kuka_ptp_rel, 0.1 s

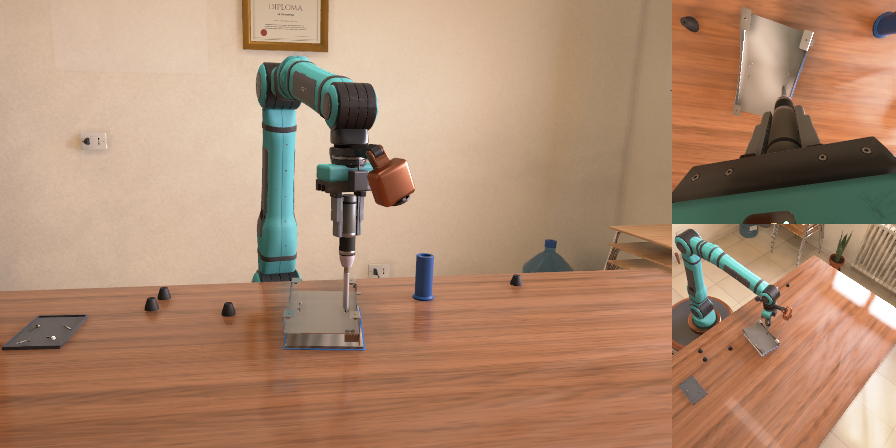R joints 18 0 100 0 79 -11, 632 -183 197, 1 -1 -100, 12 99 -1, 30. Base. Camera 1427 -802 418, -78 58 -21, 59 80 2

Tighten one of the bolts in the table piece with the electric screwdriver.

PTP_REL {A1 0.04, A2 0.10, A3 -0.09, A4 0.00, A5 0.00, A6 -0.04}
GRIP(0.0)
